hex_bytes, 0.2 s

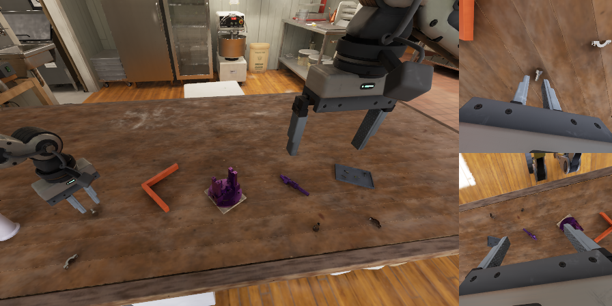R 164 190 247, 0 100 0, -99 0 -14, 110. L -390 438 299, 0 100 0, -56 0 -83, 26. Base. Camera 474, 0 65 76, 100 0 0

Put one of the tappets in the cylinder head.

80080080080080080000080F81584D800800800D15800800800
